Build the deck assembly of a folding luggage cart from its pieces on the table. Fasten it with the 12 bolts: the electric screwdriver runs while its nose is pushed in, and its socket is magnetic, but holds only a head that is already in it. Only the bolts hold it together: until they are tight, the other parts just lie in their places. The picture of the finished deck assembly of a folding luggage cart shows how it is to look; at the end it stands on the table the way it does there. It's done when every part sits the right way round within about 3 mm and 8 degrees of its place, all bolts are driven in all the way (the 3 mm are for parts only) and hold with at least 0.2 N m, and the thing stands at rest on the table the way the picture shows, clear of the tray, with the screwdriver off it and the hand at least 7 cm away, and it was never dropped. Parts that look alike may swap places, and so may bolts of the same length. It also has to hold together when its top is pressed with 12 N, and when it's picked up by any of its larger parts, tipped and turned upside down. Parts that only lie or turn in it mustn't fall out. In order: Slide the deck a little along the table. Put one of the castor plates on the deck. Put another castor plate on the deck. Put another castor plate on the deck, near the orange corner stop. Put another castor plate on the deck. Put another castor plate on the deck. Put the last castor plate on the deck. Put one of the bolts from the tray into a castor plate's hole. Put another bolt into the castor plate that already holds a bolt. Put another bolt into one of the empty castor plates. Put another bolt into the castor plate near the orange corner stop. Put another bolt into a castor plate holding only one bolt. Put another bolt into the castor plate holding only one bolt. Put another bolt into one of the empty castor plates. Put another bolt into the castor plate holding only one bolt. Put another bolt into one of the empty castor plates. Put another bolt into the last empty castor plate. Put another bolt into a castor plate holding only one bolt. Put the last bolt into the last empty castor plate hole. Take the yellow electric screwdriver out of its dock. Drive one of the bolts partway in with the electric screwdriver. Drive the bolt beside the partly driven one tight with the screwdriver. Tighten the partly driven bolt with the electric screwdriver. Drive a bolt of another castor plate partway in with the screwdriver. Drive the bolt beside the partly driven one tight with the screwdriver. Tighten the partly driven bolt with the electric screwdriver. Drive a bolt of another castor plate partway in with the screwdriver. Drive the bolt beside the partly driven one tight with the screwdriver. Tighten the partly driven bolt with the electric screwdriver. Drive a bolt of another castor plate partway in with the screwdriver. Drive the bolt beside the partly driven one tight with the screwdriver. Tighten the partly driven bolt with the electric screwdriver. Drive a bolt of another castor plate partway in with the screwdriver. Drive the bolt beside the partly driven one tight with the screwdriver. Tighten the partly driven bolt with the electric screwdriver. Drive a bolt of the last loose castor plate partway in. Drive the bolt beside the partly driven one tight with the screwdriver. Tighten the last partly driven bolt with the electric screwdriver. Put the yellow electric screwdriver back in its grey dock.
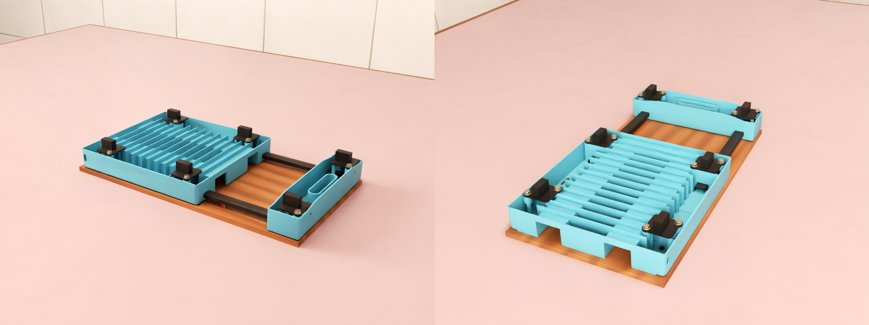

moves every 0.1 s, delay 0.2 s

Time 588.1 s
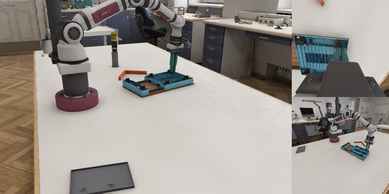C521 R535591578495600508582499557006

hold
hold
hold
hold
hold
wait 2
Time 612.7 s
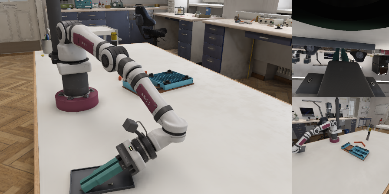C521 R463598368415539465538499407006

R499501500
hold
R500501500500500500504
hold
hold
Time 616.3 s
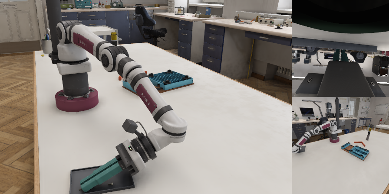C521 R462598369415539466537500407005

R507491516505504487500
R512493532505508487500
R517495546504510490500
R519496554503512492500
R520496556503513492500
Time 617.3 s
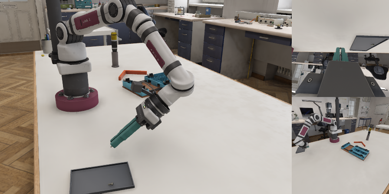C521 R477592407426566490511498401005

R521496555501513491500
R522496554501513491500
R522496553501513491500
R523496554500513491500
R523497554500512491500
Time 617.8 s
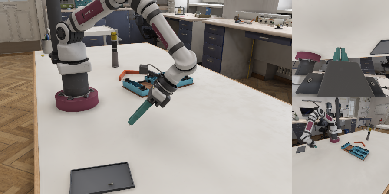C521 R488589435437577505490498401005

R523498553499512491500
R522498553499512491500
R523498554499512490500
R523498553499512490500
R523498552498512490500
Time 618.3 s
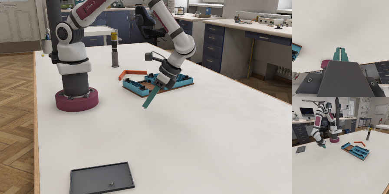C521 R500588462452586514469498405005

R523499552497511491500
R524499553497511491500
R524499553497511490500
R524499552497511490500
R523500551496511491500
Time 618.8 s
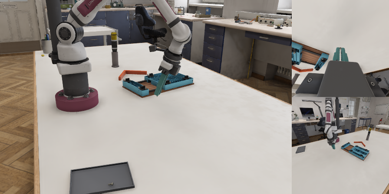C521 R511587490469594515451498413005

R523501551495511491500
R522501552495511491500
R522500552495510491500
R523500551495510491500
R524500551494510491500
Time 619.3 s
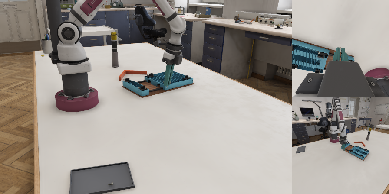C521 R523588516486599509435498424005

R524500551494511492500
R523499551494511492500
R521500547494510492500
R517502538495507494500
R512503526496505495500
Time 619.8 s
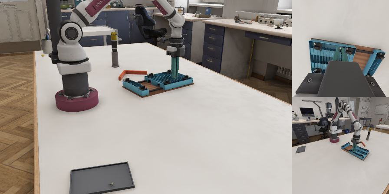C521 R534587542500600497421498438005

R506502513
R502501505
R501500501
hold
hold
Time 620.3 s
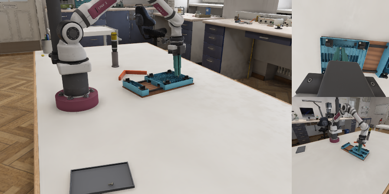C521 R538588551505600492418500443005

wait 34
R502500501
R507501505
R512502509
R515502511
R513502510
R508503506
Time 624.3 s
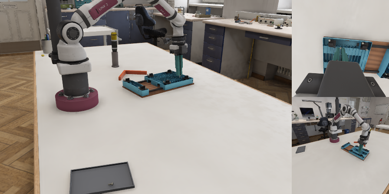C521 R541589553505600492418499443005

hold
R500501500500500500500
hold
R500501500
hold
hold
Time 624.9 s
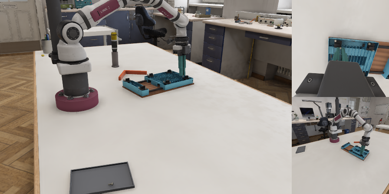C521 R545590556505600492418500443005

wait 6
R500502500
R500503500
R500503500
hold
R500503500
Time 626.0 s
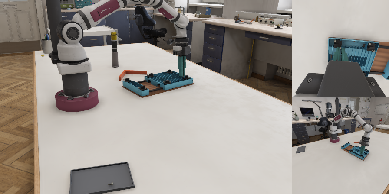C521 R545590556505600492418500443005

hold
R500502500
hold
hold
hold
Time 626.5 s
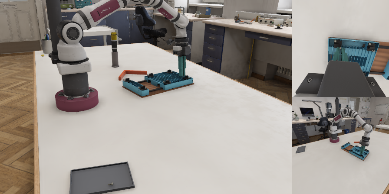C521 R545590556505600492418500443005

R500503500
hold
hold
R500502500
hold
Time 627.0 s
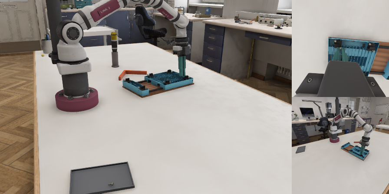C521 R545590556505600492418500443005

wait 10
R500503500
R500504500
hold
R500505500
hold
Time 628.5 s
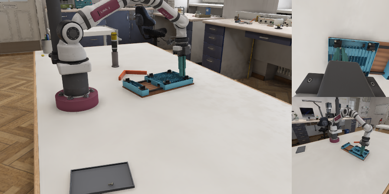C521 R545590556505600492418500443005

hold
hold
hold
hold
hold
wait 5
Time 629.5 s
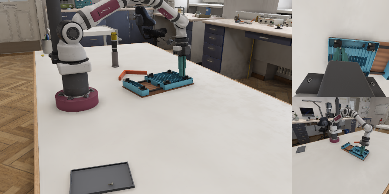C521 R545590556505600492418500443005

hold
hold
hold
hold
hold
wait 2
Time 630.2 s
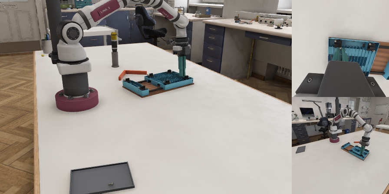C521 R545590556505600492418500443005

R500503500
R500499499
R500497499
hold
R500499500
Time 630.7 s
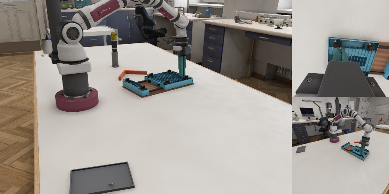C521 R545590555505600492418500443005

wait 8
R500501500
R500502500
R500503500
hold
R500502501
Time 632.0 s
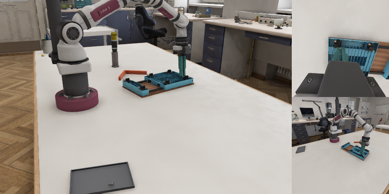C521 R545590555505600492418500443005

hold
hold
hold
hold
hold
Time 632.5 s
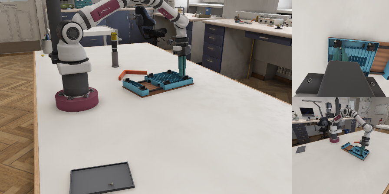C521 R545590555505600492418499443005

hold
hold
hold
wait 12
R500501500
R499498501
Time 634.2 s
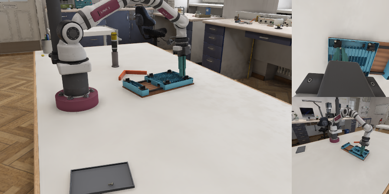C521 R545590555505600492418499443005

R499496501
hold
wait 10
R500501500
R500502500
R500503500
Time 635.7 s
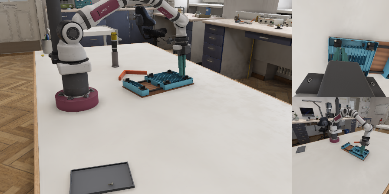C521 R544589556505600492418500443005

hold
R500502500
R500502500
R500503500
hold
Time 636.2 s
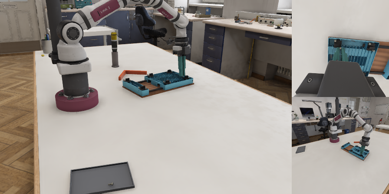C521 R544590556505600492418500443005

hold
R500502500
hold
hold
hold
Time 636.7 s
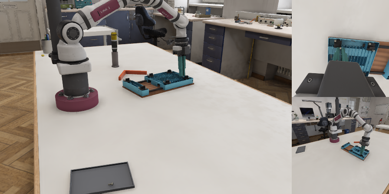C521 R544590556505600492418500443005

R500501500
hold
hold
hold
hold
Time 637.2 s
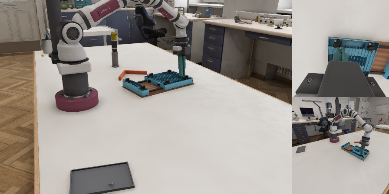C521 R544590556505600492418500443005

hold
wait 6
R501499500
R501497500
R501496500
hold
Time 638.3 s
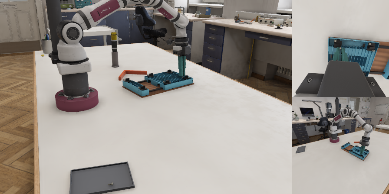C521 R545590556505600492418500443005

hold
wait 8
R500502500
R500503500
R501503500
R501502500
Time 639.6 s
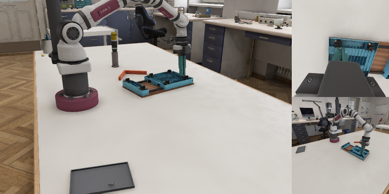C521 R545590556505600492418499443005

R500502500
R500503500
hold
hold
R500502500
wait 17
R499499501
R499497501
R499496501
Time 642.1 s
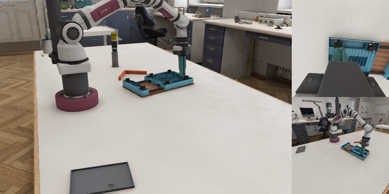C521 R545590556505600492418500443005

hold
hold
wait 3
R495498496
R490496491
R486495488
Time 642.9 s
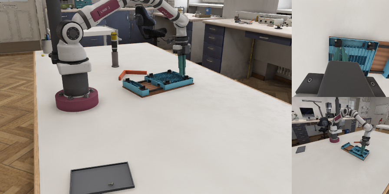C521 R545589556505600492418500443005

R485497488
R490499492
hold
hold
hold
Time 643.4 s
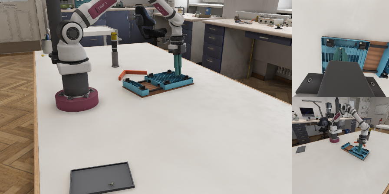C521 R539588551505600492418500443005

hold
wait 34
R501500501
R506500505
R511501510
R513502512
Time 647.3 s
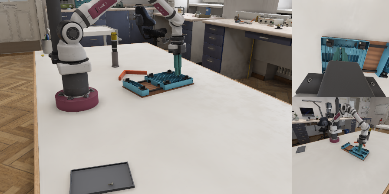C521 R539588551505600492418499443005

R513502511
R509503507
R504503503
hold
hold
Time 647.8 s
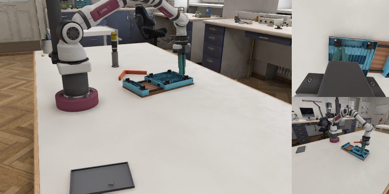C521 R544589556505600492418499443005

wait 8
R500501500
R500502499
R500502499
R500502500
R500502500
